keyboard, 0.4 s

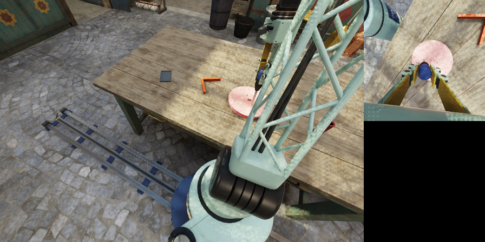R 395 469 576, 1 96 -28, -4 28 96, 36. Base. Camera 664, 0 83 56, 100 0 0

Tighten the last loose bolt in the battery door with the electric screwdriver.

> r1 s7 i2 x22
